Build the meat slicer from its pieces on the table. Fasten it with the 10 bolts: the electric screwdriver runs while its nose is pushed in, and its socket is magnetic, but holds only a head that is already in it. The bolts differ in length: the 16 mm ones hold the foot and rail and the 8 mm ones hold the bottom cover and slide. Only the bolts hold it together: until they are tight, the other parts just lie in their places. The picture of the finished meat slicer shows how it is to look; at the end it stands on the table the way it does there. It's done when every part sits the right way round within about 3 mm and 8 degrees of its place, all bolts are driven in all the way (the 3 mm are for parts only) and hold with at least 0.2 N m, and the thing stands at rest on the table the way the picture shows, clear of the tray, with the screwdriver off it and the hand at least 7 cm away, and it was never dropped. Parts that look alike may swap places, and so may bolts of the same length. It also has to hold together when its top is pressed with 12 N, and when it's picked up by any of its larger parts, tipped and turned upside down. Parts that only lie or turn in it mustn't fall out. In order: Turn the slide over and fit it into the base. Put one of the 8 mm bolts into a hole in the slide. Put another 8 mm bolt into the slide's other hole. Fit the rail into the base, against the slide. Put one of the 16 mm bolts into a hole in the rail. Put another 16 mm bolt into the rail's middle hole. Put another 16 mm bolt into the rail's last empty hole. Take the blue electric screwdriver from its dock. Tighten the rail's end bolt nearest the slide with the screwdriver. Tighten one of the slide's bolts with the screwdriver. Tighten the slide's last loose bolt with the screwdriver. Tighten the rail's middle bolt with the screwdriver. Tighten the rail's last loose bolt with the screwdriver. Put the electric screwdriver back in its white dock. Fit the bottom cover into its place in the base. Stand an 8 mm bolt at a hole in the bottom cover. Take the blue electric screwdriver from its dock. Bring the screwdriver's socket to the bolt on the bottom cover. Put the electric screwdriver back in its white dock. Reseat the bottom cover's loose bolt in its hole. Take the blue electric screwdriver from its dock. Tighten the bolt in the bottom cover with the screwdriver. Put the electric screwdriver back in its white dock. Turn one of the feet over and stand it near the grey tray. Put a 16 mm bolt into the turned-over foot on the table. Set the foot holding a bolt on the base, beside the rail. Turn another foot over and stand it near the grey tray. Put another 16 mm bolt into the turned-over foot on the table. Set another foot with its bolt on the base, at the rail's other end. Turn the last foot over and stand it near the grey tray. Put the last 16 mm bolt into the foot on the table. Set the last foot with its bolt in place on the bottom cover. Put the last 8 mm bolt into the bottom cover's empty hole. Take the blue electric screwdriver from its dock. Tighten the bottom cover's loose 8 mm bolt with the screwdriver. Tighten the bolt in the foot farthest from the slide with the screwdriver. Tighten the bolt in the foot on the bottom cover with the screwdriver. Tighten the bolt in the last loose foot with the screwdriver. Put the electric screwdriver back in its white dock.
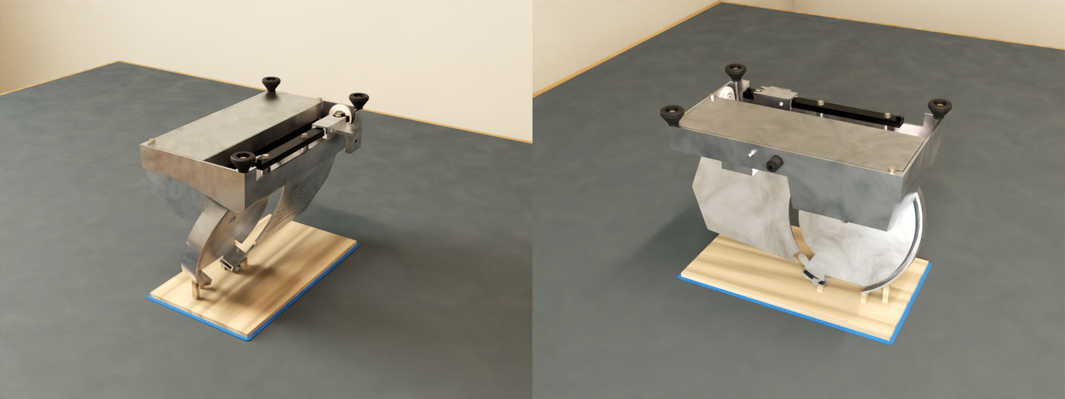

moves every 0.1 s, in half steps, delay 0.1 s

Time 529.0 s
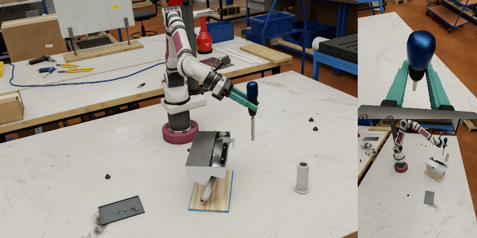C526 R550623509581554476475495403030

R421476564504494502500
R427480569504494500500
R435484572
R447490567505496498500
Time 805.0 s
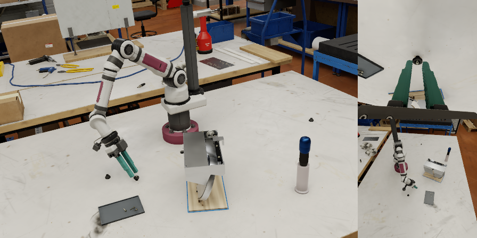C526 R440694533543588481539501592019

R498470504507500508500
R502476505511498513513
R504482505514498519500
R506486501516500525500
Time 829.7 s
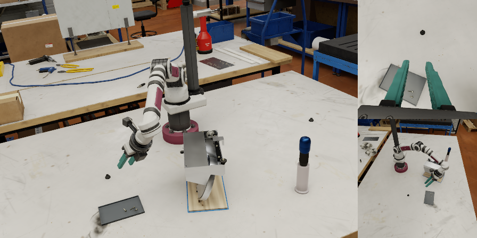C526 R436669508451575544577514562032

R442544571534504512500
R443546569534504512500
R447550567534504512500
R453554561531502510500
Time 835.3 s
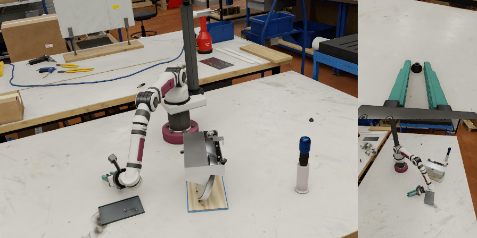C526 R409702542446542573580499560022

hold
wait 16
R499498502
R499492502
R500478500501500498500
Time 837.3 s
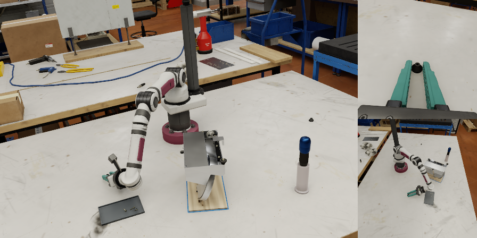C526 R409701543445542572580499561021

R502462501500500496500
R504446505497502489500
R509434509495504484500
R510430510492506477500
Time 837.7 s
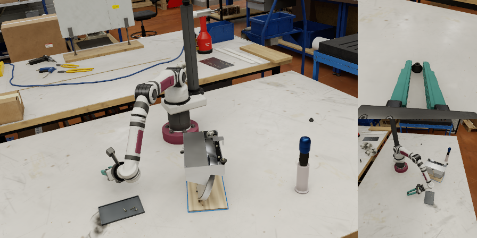C526 R409692543448547572579496561021

R513432509487506470500
R514440503483504468500
R514448499482504470500
R516456493480502471500
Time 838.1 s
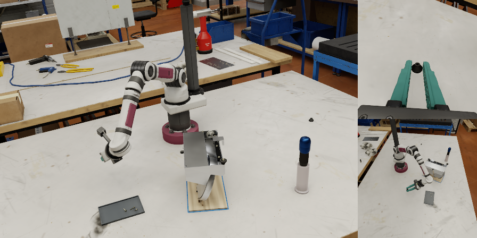C526 R413679544462564567579485560021

R515462490477500471500
R513470484477498471500
R513476484475496470500
R514480483474494472500
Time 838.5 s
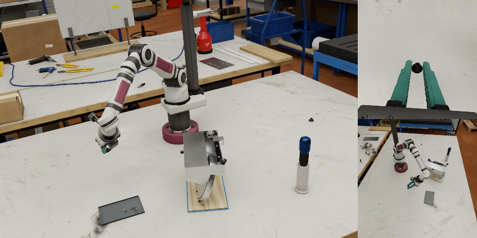C526 R416672542475579556575479562021

R517484482474494472500
R518490480476494473500
R519494483475492475500
R520498484473492474500
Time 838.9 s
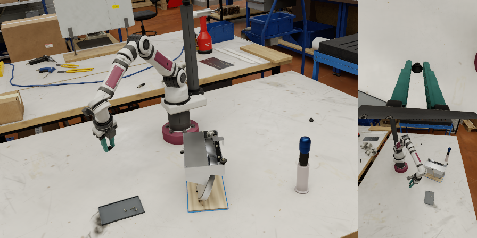C526 R420668537493592538566476571021

R524500486473492474500
R526504487473492474500
R529510489473492474500
R530516491473494474500
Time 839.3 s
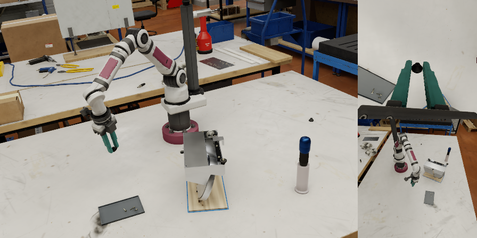C526 R425668534507597521558479579021

R531520494473496474500
R532524495472498476500
R532528495472500476500
R530534499470504476500
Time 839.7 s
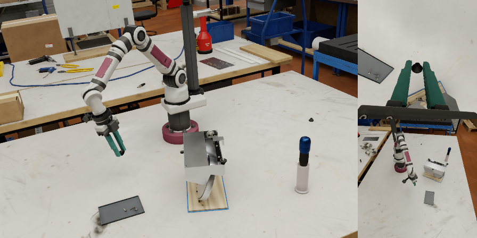C526 R433673533528596500551486585021

R527542501470508479500
R520548502473512483500
R514552503475516486500
R510556503480514491500
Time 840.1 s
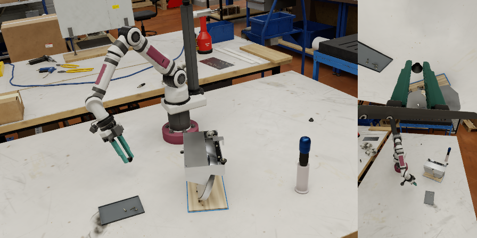C526 R438681532540589480554494584021

R507556499485512494500
R506554497492508498500
R505552496496504500500
R505542496
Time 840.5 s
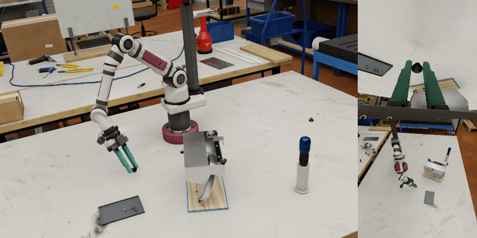C526 R440693532543584467561500579021

R505532496
R504520497
R501512498
R500506500
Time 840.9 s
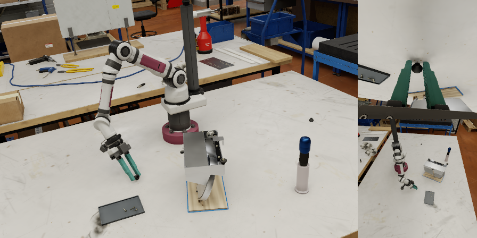C526 R441700532543584466561501579021

R500504500
hold
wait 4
R500502500500500500514
R500502500500500500511
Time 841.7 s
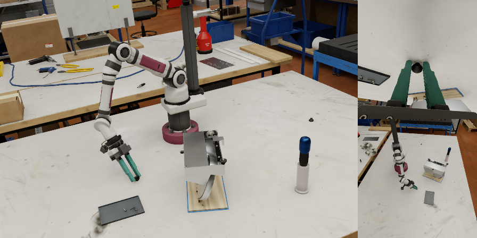C526 R441701531543584466561501579021

hold
hold
hold
hold
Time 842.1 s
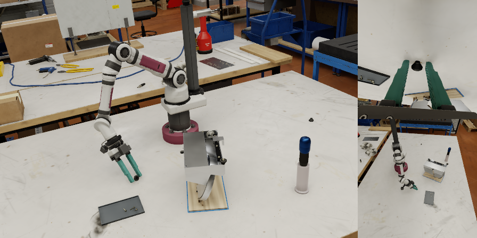C526 R441701532543584466561501579032

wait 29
R500500500
R497498501
R495492504
R494484506
R493476508502500501500
R493468505
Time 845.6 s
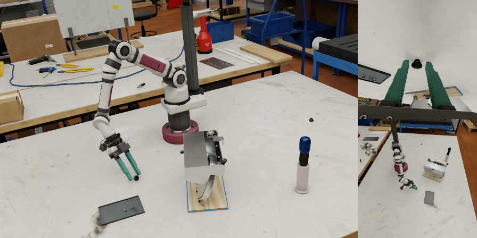C526 R440698533542584466562501579032

R500460504506498501500
R508456502511494504500
R519456499518490505500
R525458496523488508500
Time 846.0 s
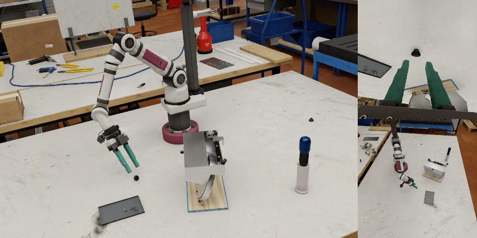C526 R441689533541588474559496581032

R524462493527488513500
R520466493529490518500
R516470493529494523500
R509476491527496526500
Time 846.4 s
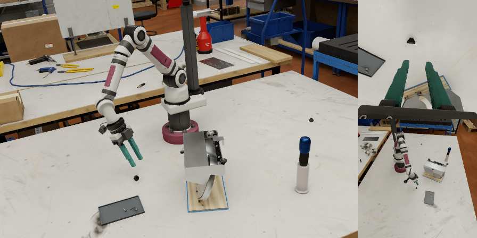C526 R445682532531595493554488583032

R505482491524498527500
R502486492521500528500
R499490493519502531500
R498496492518502533500
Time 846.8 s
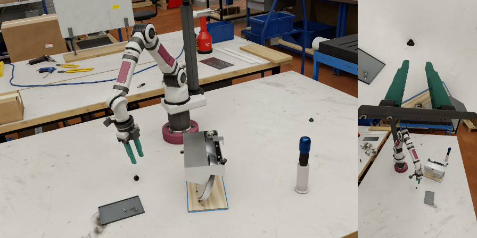C526 R446678530507599512557486581032

R497502494518502533500
R498508495516502534500
R500516496516502534500
R500522496513500535500
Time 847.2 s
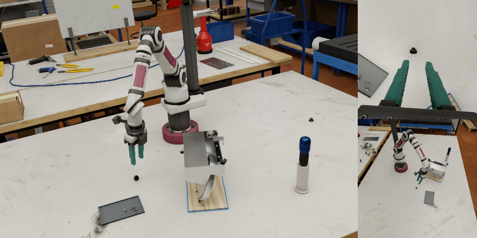C526 R445680529485596523560491579032

R497530496510498531500
R496538498508498527500
R496544500505500519500
R494546503503500511500
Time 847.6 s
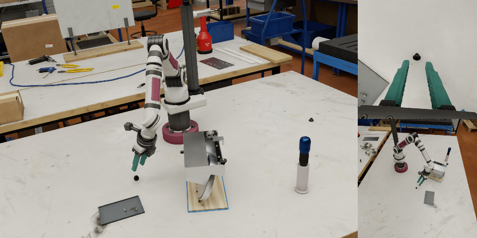C526 R444687529464589530561498579032

R495538504
R496526503
R497516501
hold
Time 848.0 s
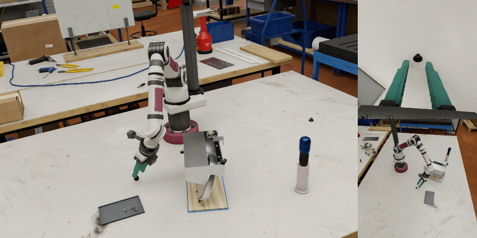C526 R443695529462587531561499579032

hold
hold
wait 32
R499502502499498502500
R498506504
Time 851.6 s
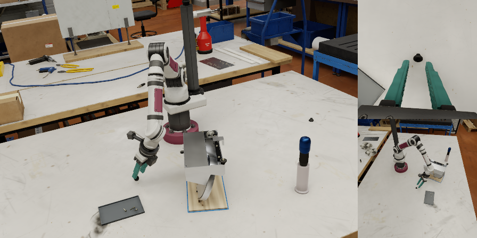C526 R443695529461587530561500579032

R494512506500498500500
R492516510
R491520511500498500500
R490522510500496500500
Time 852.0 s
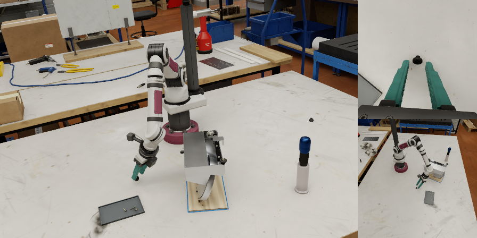C526 R442698531461587529560500580032

R492520507
R493516505
R494510503
R496506503
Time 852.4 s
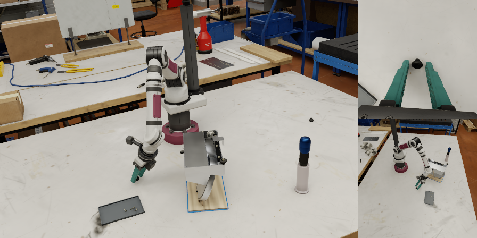C526 R440702532460587529559500581032

hold
hold
R501500498500500500468
hold
hold
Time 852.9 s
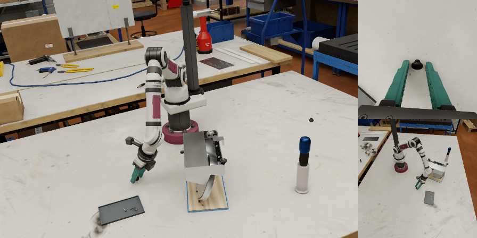C526 R440702532460587529559500581032

hold
hold
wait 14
R500496500
R500490500
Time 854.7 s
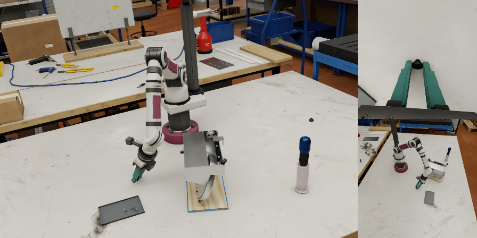C526 R440702532460587529559500581021

R502480501
R502470501499500497500
R504458500496502491500
R511450501495502484500
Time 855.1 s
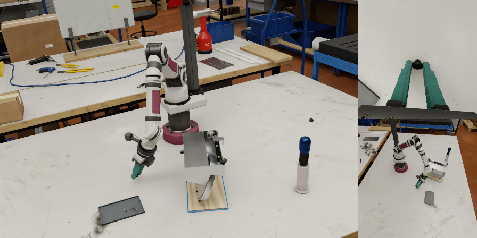C526 R440697532462588528559500581021

R516450500492502477500
R520456497489504471500
R523464495486502467500
R525470496484500466500
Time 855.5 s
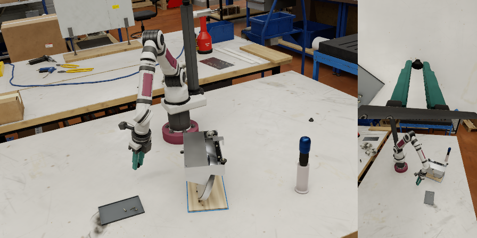C526 R445686532482596520559494580021

R525476496484500466500
R524482493483498468500
R524490493481498469500
R524494493479500468500
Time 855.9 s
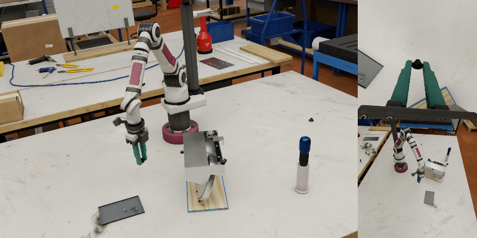C526 R450682531503600509557491582021

R523498492478500470500
R520504493477500471500
R515512494476502473500
R508516493475506475500
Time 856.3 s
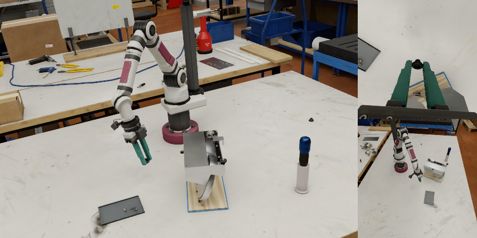C526 R455682529525597493555492583021

R502520492473508478500
R497526489473508483500
R497534489479508488500
R499540490486508492500
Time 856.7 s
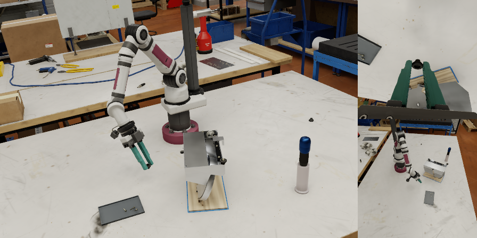C526 R455688527539588472559499580021

R502546492492506498500
R502546492496502500500
R504540493
R503532495
